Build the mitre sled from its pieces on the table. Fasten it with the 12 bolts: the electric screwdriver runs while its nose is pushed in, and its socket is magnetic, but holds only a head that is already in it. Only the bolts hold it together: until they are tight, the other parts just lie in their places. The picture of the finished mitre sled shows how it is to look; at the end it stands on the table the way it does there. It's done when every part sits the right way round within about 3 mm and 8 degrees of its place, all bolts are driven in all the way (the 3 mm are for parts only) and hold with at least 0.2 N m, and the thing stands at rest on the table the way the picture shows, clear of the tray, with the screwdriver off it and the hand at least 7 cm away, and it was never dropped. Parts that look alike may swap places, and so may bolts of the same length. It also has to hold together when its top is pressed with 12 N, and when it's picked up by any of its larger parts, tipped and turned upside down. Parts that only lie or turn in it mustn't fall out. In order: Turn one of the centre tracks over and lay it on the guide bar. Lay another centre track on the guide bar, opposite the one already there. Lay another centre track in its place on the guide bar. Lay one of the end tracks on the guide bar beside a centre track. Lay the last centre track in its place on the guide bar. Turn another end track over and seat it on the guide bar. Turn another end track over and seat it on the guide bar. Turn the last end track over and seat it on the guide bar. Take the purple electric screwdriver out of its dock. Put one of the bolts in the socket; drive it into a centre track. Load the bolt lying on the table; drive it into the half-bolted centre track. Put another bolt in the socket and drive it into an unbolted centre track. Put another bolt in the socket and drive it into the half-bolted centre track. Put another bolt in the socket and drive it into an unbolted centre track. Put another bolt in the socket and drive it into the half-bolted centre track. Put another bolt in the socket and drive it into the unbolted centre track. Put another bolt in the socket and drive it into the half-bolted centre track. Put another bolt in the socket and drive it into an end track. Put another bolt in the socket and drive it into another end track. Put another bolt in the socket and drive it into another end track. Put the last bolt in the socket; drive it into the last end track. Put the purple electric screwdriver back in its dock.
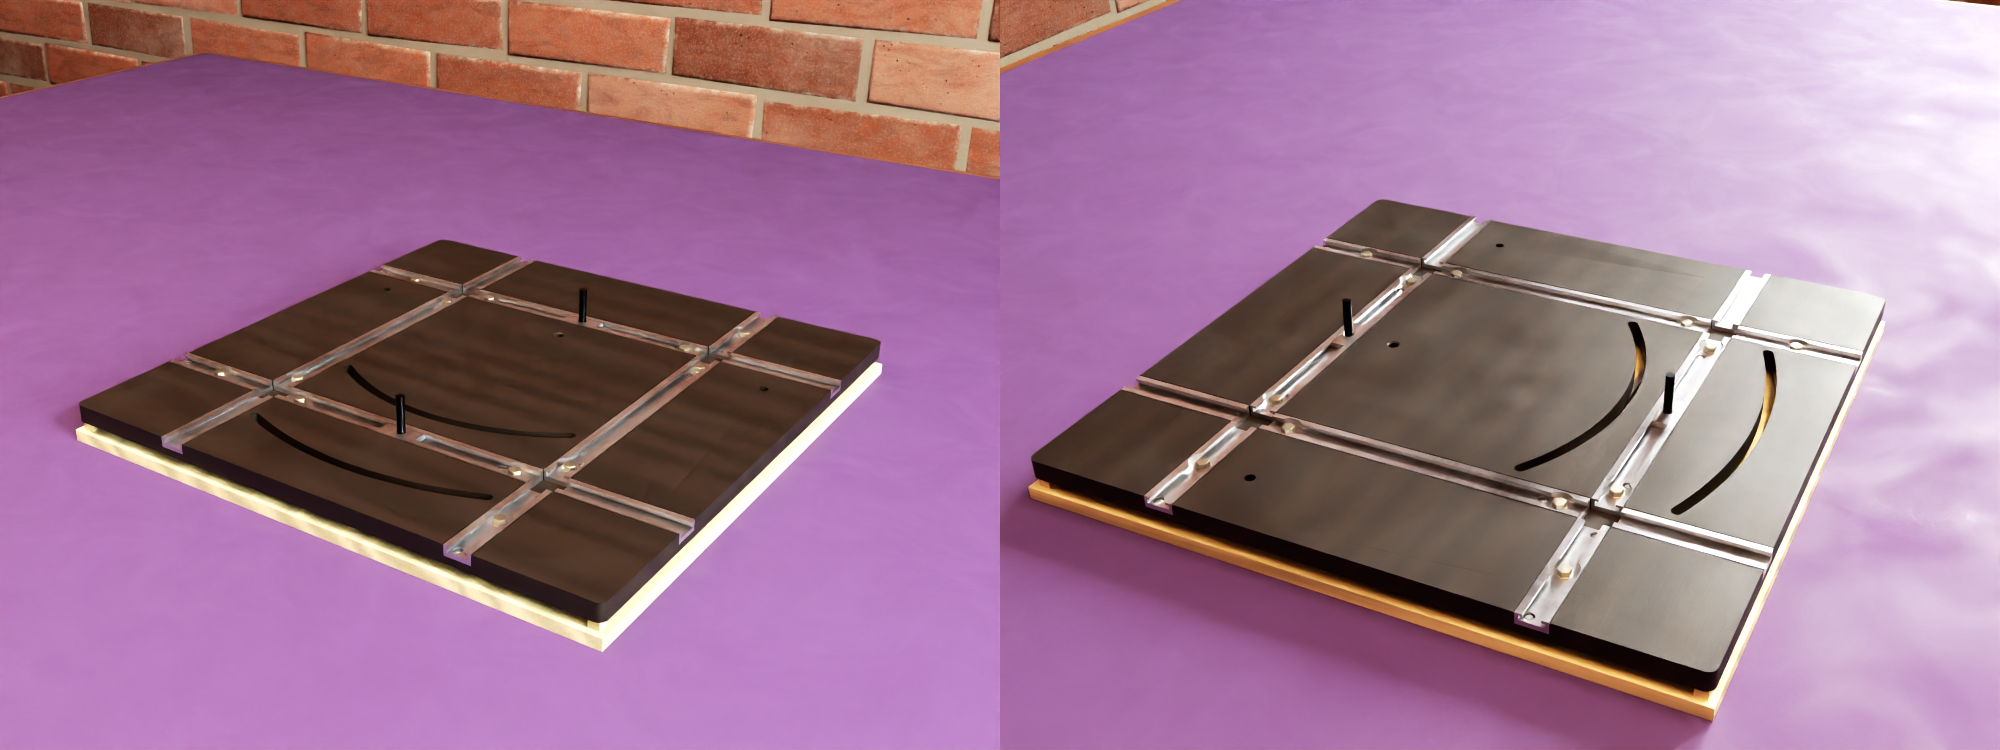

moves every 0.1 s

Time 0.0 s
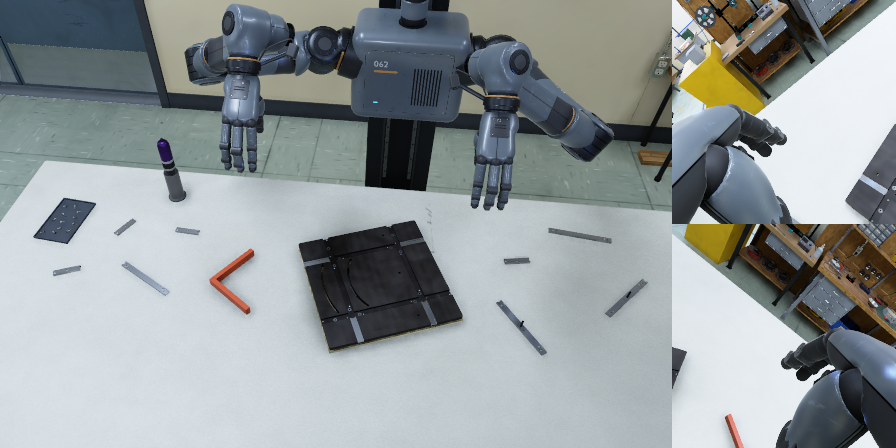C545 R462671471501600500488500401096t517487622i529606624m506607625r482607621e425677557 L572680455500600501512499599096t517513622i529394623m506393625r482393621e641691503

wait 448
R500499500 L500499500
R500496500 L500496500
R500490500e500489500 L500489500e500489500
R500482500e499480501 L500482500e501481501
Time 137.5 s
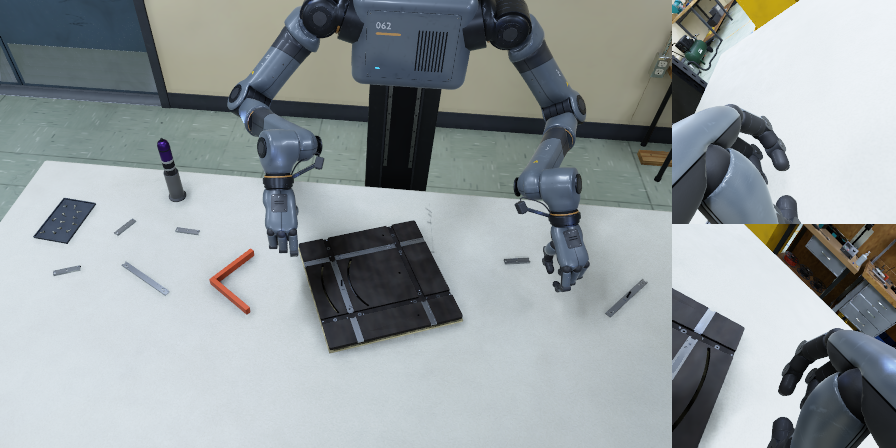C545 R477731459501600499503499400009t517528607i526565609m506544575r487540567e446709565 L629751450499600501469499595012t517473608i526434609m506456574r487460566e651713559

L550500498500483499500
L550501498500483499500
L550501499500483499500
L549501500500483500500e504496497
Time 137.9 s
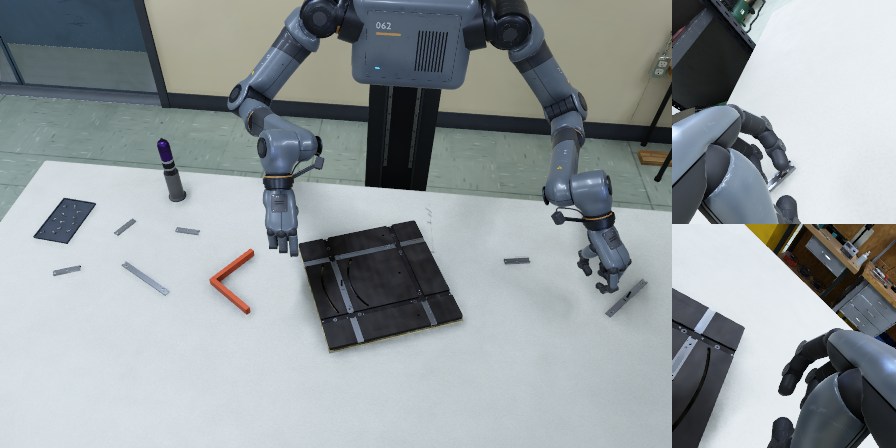C545 R477731459501600499503499400009t517528607i526565609m506544575r487540567e446709565 L651751449499600501446499584012t517473608i526434609m506456574r487460566e652712560

L547503500500483500500
L542506500500485499500
L534509499500488499500
L525511499500491499500
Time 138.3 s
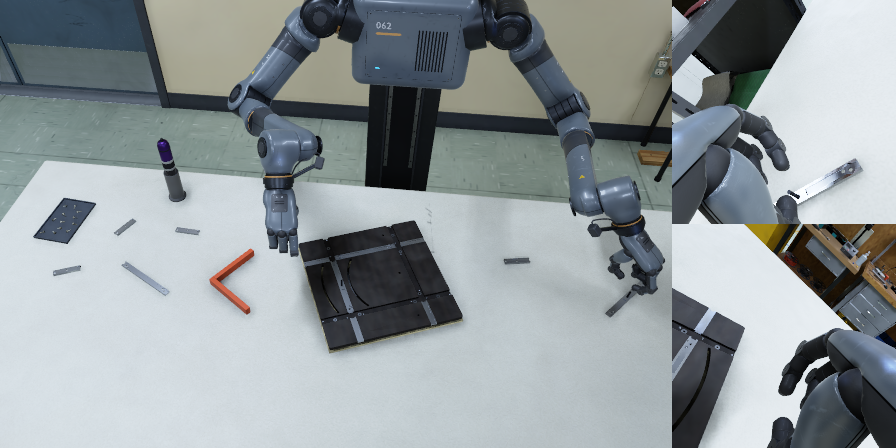C545 R477731459501600499503499400009t517528607i526565609m506544575r487540567e446709565 L670754449499600500428499570012t517473608i526434609m506456574r487460566e652711557

L514514500500495499500
L506513500500498499500
L502510500
L500507500
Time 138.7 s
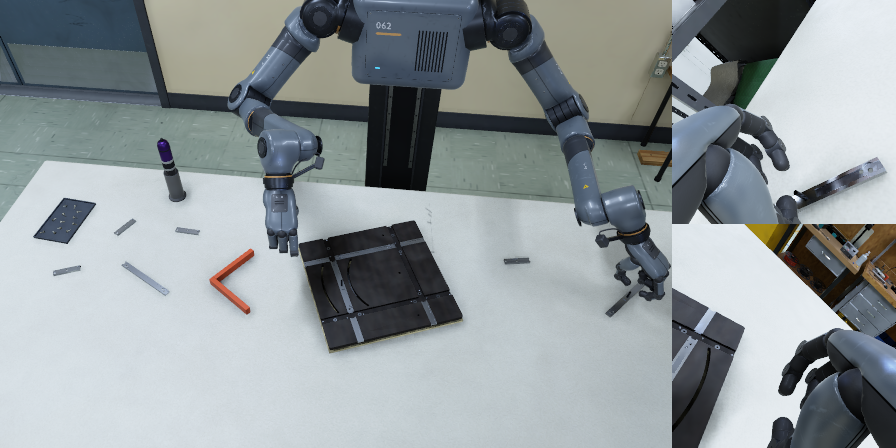C545 R477731459501600499503499400009t517528607i526565609m506544575r487540567e446709565 L674759449500600501425499566012t517473608i526434609m506456574r487460566e651712556

hold
hold
hold
L500500500
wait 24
L500501500
L500502501500499500500
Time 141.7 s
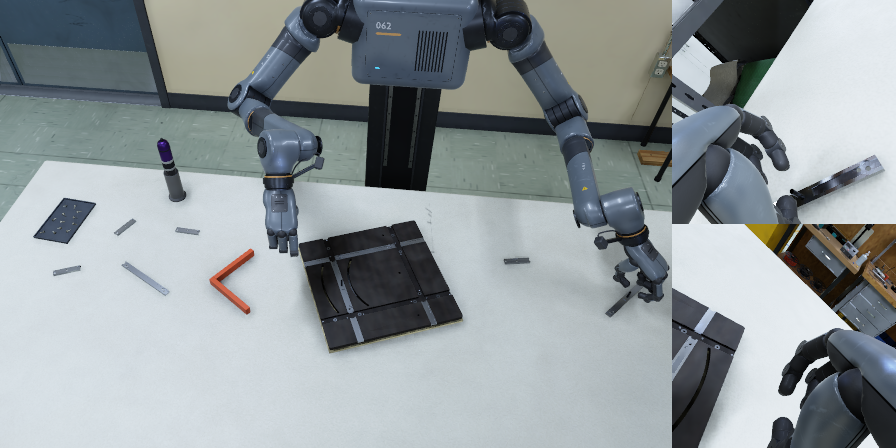C545 R477731459501600499503499400009t517528607i526565609m506544575r487540567e446709565 L674760449500600501425499566012t517473608i526434609m506456574r487460566e651712556

L499503502
L499504502
L499505501
L500505501
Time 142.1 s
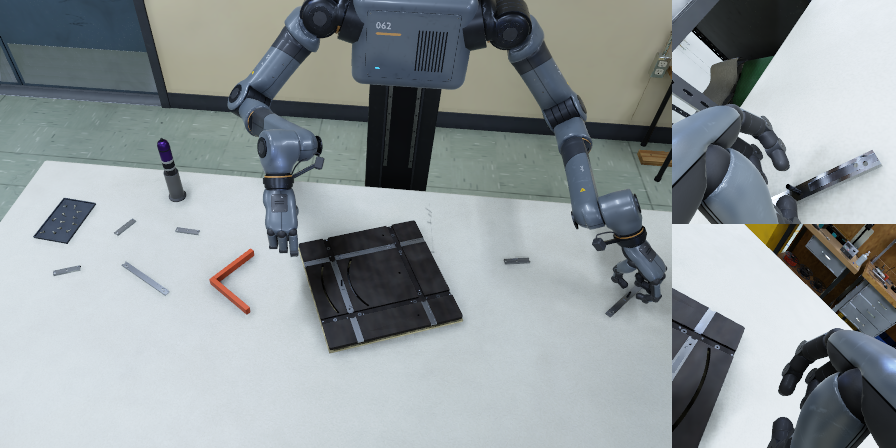C545 R477731459501600499503499400009t517528607i526565609m506544575r487540567e446709565 L674762450500600501424499565012t517473608i526434609m506456574r487460566e650713557

L500505501
L500505500
L500505500
L499505500
